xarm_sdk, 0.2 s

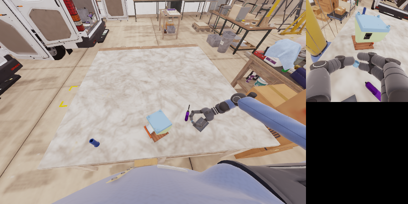R 512 -355 193, -8 79 -60, 97 21 15, 6, tips 0 -17 159, 15 9 158, -15 14 160. Base. Head -4 51. Camera 129 -15 958, 62 -4 -78, -7 -100 -1
arm.set_servo_cartesian([512.3, -355.3, 192.7, 166.0, -51.5, 113.1])
arm.set_gripper_position(36)
arm.move_thumb(0.0, -17.1, 159.0)
arm.move_index(15.2, 9.2, 158.3)
arm.move_middle(-15.2, 14.4, 160.4)
base.move(0.0, 0.0, 0.0)
head.move(-3.8, 51.3)

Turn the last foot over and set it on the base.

arm.set_servo_cartesian([510.9, -305.1, 209.6, 157.1, -57.8, 125.1])
arm.set_gripper_position(0)
arm.move_thumb(0.0, -12.7, 157.0)
arm.move_index(15.2, 9.1, 158.3)
arm.move_middle(-15.2, 6.7, 156.6)
